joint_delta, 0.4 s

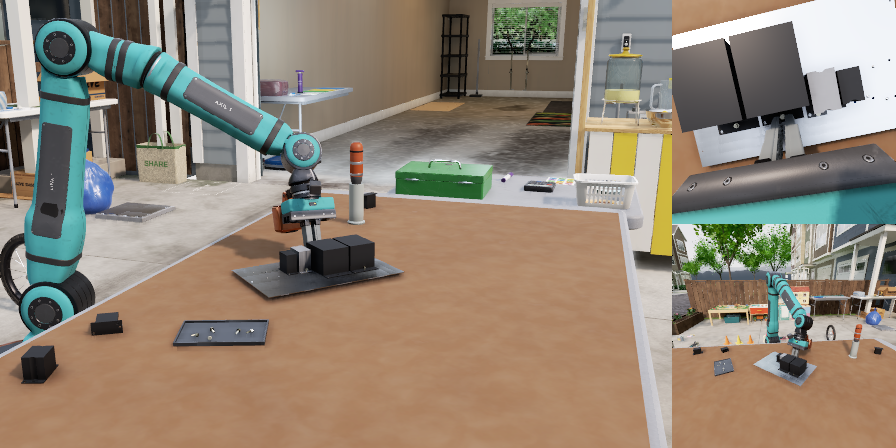R joints -12 4 116 -25 54 -109, 682 59 27, 21 -30 -93, -71 -70 6, 6. Camera 1116 -1373 475, -25 94 -25, 97 26 0

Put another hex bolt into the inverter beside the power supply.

R499501502499497502494
